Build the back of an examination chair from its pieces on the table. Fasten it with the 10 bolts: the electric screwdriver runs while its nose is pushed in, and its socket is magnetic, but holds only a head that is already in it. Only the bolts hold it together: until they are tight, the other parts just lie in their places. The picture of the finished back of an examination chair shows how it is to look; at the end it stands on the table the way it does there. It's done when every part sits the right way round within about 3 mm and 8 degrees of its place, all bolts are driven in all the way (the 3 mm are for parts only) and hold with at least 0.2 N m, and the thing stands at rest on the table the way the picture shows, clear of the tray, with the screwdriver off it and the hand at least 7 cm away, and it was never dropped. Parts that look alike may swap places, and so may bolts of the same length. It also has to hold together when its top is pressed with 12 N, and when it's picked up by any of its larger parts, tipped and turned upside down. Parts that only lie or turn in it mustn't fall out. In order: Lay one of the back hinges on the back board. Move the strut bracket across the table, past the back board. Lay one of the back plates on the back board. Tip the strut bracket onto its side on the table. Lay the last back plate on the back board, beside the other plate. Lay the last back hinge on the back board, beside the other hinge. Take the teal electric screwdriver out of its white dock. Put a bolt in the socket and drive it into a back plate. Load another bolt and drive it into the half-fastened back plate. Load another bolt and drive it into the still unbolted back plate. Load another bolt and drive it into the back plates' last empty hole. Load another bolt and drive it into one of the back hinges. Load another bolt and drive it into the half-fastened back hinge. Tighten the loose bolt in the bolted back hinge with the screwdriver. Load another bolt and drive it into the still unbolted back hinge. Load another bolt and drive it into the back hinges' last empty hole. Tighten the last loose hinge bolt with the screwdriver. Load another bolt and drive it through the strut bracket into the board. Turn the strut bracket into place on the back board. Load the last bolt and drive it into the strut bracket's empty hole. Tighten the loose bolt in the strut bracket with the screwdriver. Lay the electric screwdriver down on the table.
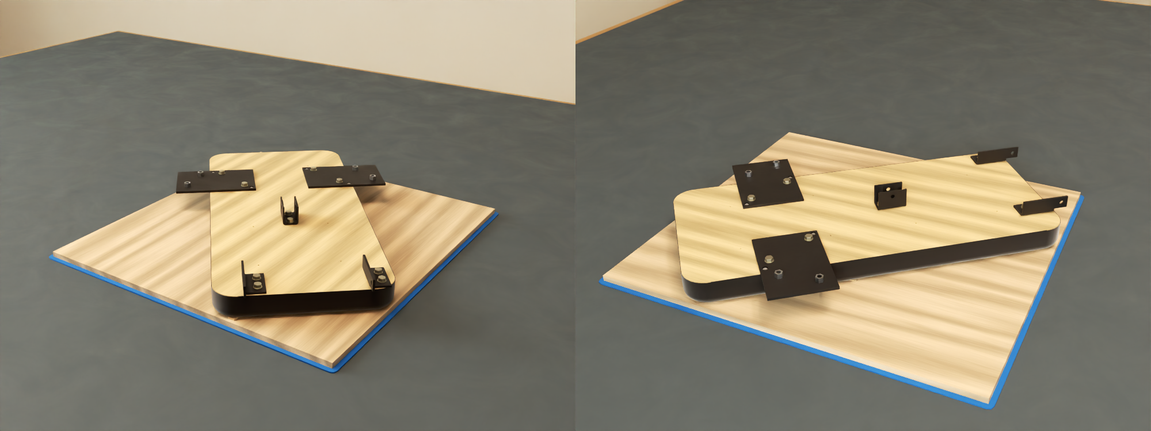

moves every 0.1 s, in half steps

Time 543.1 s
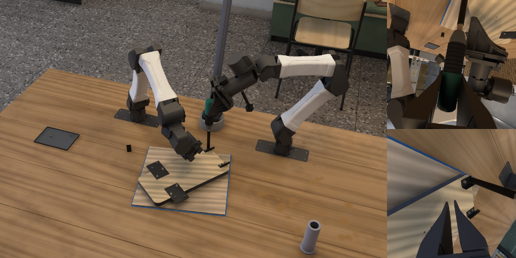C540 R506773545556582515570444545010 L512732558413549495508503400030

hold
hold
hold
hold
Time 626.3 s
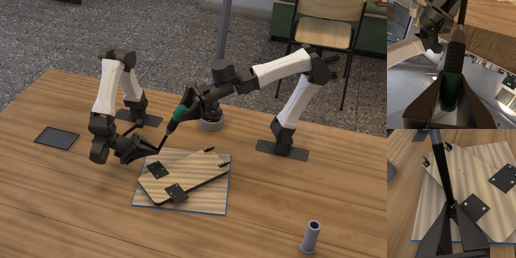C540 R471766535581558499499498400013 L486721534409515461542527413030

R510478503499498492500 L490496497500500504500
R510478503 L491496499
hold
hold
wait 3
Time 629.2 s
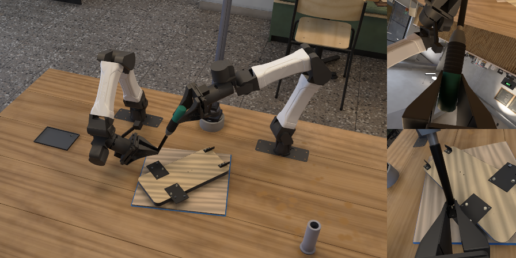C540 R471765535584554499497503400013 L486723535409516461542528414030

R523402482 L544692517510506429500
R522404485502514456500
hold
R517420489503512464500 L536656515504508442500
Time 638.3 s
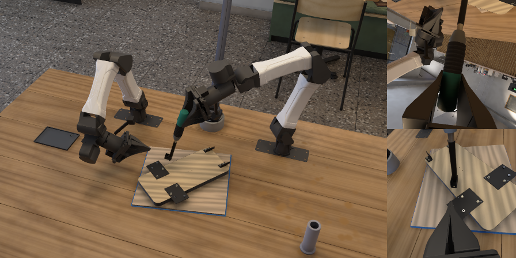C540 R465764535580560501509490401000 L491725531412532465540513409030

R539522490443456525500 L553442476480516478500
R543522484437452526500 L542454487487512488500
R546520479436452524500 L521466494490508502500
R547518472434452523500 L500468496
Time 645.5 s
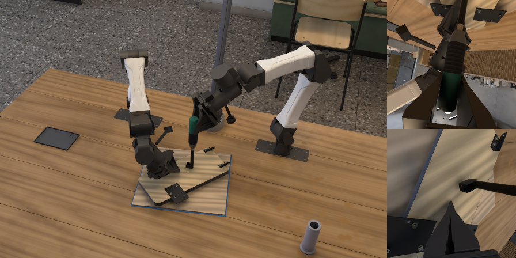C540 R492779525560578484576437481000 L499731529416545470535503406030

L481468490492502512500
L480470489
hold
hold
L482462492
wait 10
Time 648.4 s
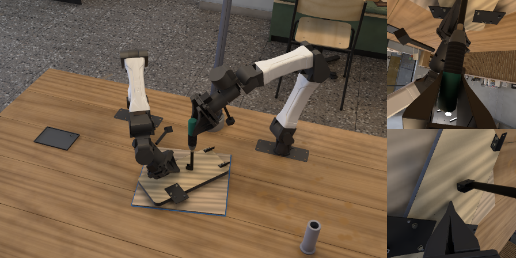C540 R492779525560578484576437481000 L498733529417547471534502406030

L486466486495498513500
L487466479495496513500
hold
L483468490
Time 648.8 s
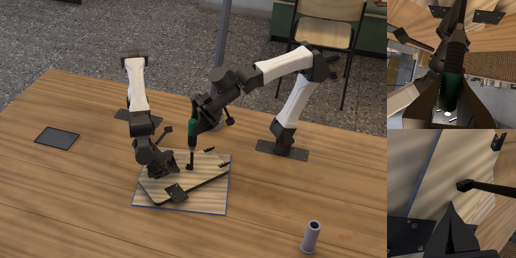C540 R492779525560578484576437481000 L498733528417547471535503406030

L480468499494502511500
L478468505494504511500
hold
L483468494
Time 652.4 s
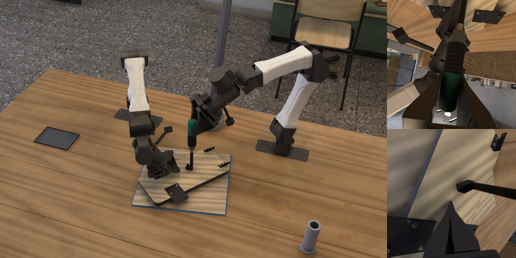C540 R492779525560578484576437481000 L498732528417547471534503406030

L496446502
hold
L494452500496500517500
hold
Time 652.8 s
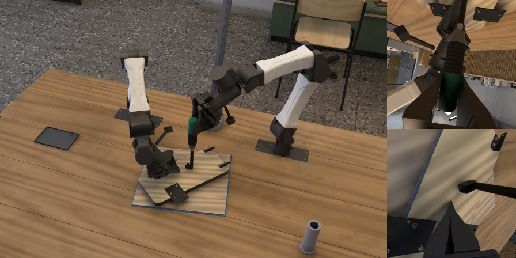C540 R492779525560578484576437481000 L498731528416546471534503406030

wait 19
L488454498
L485460495495500515500
L482466492
L480468493495500513500
L479470491
L483468485496498512500
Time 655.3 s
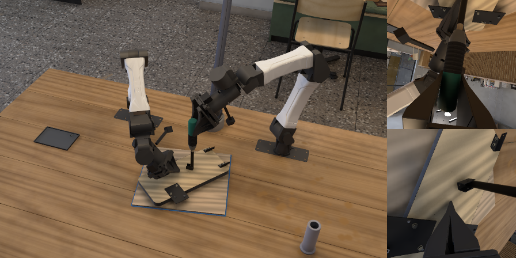C540 R492779525560578484576437481000 L498733528417547471535503406030

hold
L481462497495500515500
L478464505495504513500
L477464503
L480464498
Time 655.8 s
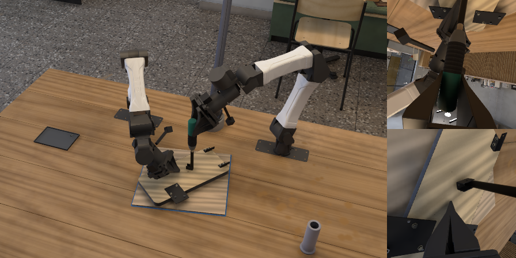C540 R492779525560578484576437481000 L498733529417547472534503406030

L484466487495498513500
L488466481495496513500
L486466482495496513500
L486468486
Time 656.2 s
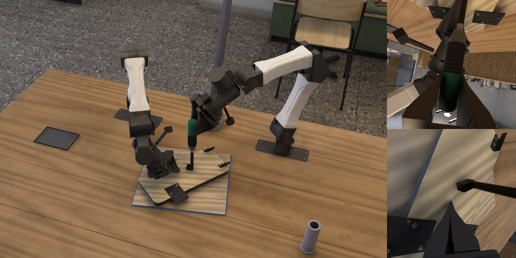C540 R492779525560578484576437481000 L498733528417548471535503406030

L482468499495502513500
L479468506495504513500
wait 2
L484468493496500512500
L486468486
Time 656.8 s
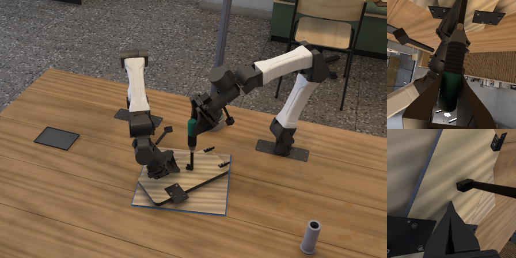C540 R492779525560578484576437481000 L498733528417548471535503406030

hold
hold
L484468492
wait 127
L491486495498500505500
L514530503504500488500
L539578512511500469500
L567626522518500449500
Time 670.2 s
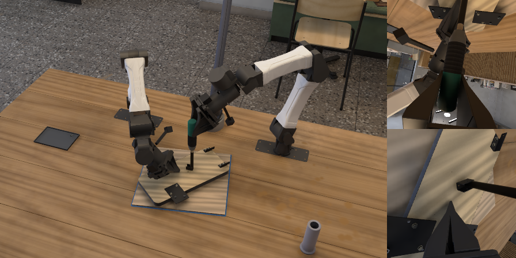C540 R492779525560578484576437481000 L498733528417548471534503406030

L586656530523498434500
L588658531525498434500
L589652527523498434500
hold
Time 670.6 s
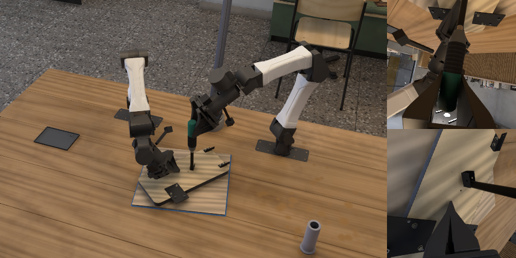C540 R492779525560578484576437481000 L498735529418549472534504406030

hold
hold
hold
hold
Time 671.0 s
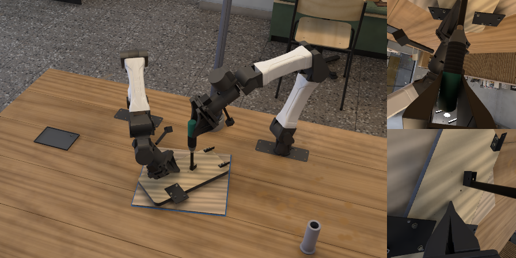C540 R492779525560578484576437481000 L498735529418549472534504406030

hold
hold
hold
hold
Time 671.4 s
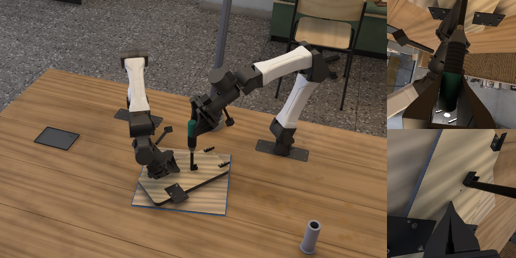C540 R492779525560578484576437481000 L498735529418549472534504406030

hold
hold
L572622523517498448500
L533554506507498475500
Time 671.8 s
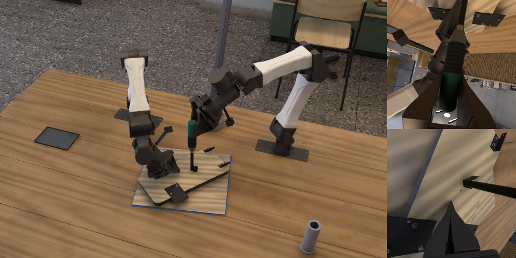C540 R492779525560578484576437481000 L498735529417549472534504406030

L509508496500498496500
L504504498499500498500
L504506498
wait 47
L507514501501500493500
L524548505507500480500
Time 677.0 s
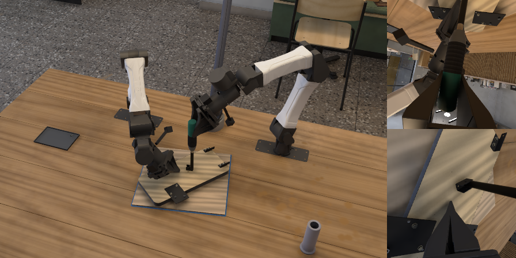C540 R492779525560578484576437481000 L498734528417548471535503406030

L546586512512500465500
L570624523518500449500
L590654530523500434500
L595656531524500432500
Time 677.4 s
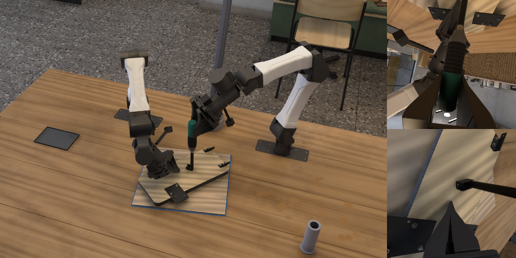C540 R492779525560578484576437481000 L498735529418549472534504406030

L594652529
hold
hold
hold
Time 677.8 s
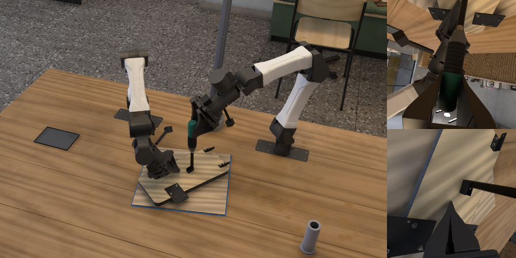C540 R492779525560578484576437481000 L498735529417549472534504406030

L588638525521498440500
L549576510512498465500
L512514497501500493500
L505508496500500496500
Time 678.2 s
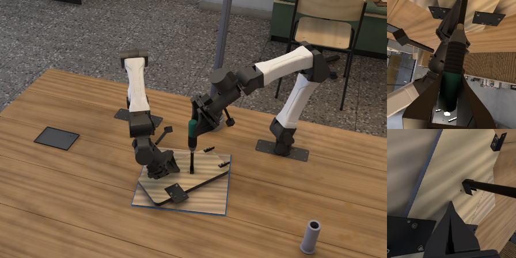C540 R492779525560578484576437481000 L498734528417547471534504406030

L503508497
hold
L504510498500500496500
hold
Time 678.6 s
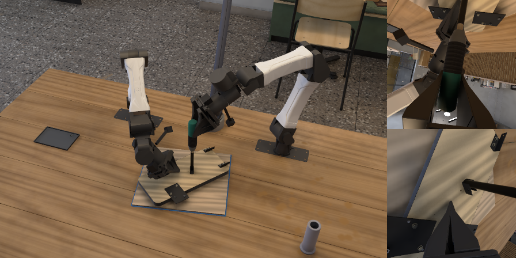C540 R492779525560578484576437481000 L498734528417547471534504406030

hold
hold
hold
hold
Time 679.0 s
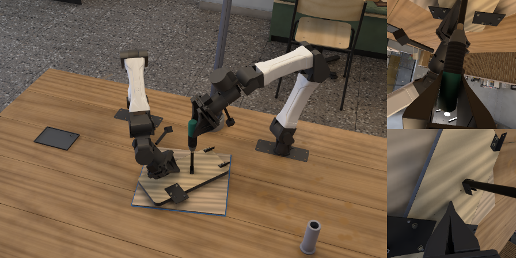C540 R492779525560578484576437481000 L498734528417547471534504406030

hold
hold
hold
hold
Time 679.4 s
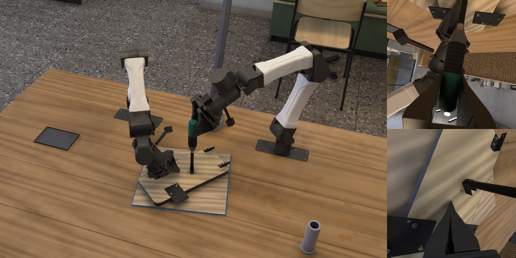C540 R492779525560578484576437481000 L498734528417547471534504406030

hold
hold
hold
hold
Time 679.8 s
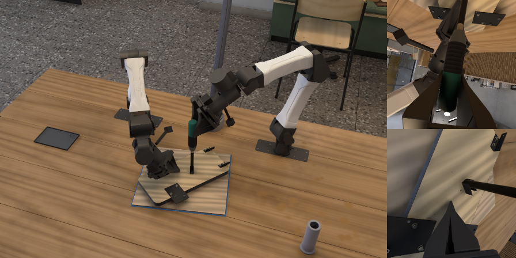C540 R492779525560578484576437481000 L498734528417547471534504406030

hold
hold
hold
hold
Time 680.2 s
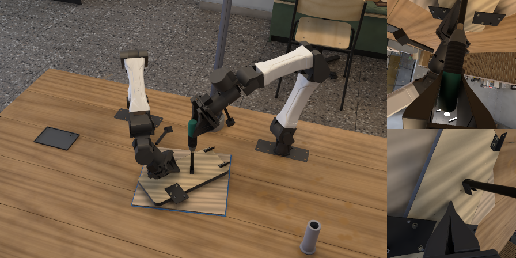C540 R492779525560578484576437481000 L498734528417547471534504406030

hold
hold
hold
hold
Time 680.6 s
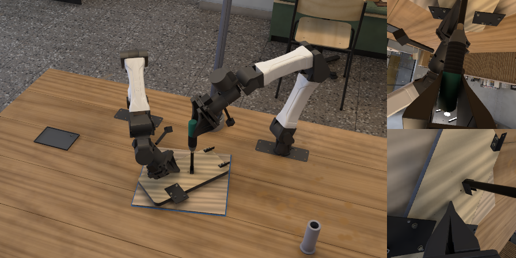C540 R492779525560578484576437481000 L498734528417547471534504406030

hold
hold
hold
hold
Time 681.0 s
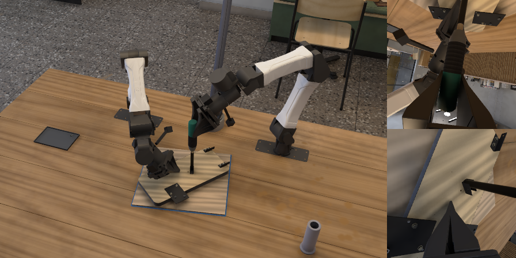C540 R492779525560578484576437481000 L498734528417547471534504406030

hold
hold
hold
hold
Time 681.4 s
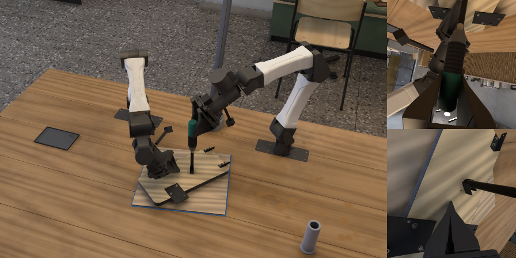C540 R492779525560578484576437481000 L498734528417547471534504406030

hold
hold
hold
hold
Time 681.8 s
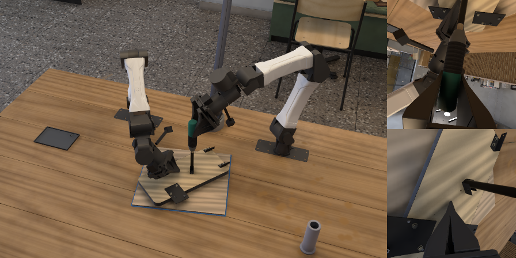C540 R492779525560578484576437481000 L498734528417547471534504406030

hold
hold
hold
hold
